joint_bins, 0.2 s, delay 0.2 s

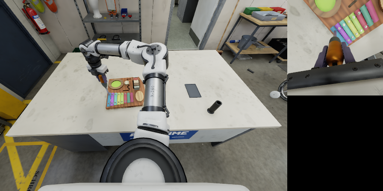R joints 13 104 -101 83 -75 82 87, 758 271 191, 0 -1 -100, -34 -94 1, 34. Torso joints 659. Base. Head 0 52. Camera 245 0 683, 62 0 -79, 0 -100 0

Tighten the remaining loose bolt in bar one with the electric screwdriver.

128 128 128 128 128 128 128 0 128 128 128 128 128 128
